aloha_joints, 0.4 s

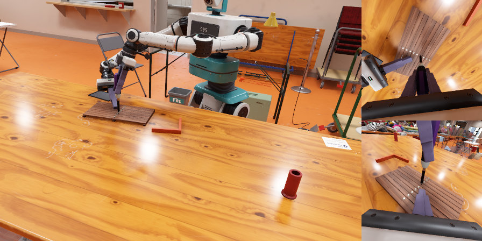R joints 60 36 -76 58 -47 50 -85, 611 -109 32, 23 82 -53, 96 -27 1, 0. L joints 86 -3 -84 53 -110 78 -138, 627 -56 138, 33 -9 -94, 26 97 0, 27. Torso joints 321. Base. Camera 1171 1006 570, -60 -67 -44, -76 64 7
[1.507, -0.053, -1.464, 0.930, -1.917, 1.360, -2.405, 0.21, 1.042, 0.630, -1.319, 1.011, -0.815, 0.878, -1.489, 0.00, 0.321, 0.000, 0.000, 0.000]

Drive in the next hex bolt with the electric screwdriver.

[1.500, -0.054, -1.468, 0.925, -1.920, 1.352, -2.407, 0.00, 1.042, 0.627, -1.323, 1.008, -0.819, 0.880, -1.486, 0.00, 0.321, 0.000, 0.000, 0.000]
